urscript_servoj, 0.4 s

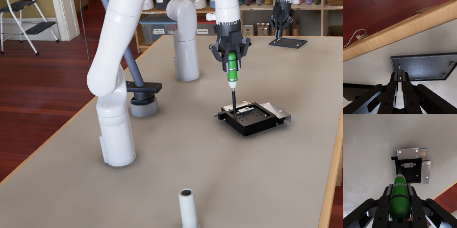R joints 7 25 -49 100 23 65 67, 365 -68 227, 2 -2 -100, 76 65 0, 31. L joints -55 61 11 59 -12 81 -3, 353 782 41, -12 -32 -94, 93 -37 0, 6. Camera 810 -1582 851, -36 82 -44, 93 35 -12
servoj([0.1188, 0.4433, -0.8611, 1.7430, 0.3945, 1.1391, 1.1673]) # right
rq_move(164) # right
servoj([-0.9542, 1.0717, 0.1873, 1.0269, -0.2084, 1.4068, -0.0506]) # left
rq_move(236) # left

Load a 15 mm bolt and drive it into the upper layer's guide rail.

servoj([0.1251, 0.4545, -0.8519, 1.7666, 0.4079, 1.1042, 1.1546]) # right
rq_move(254) # right
rq_move(231) # left
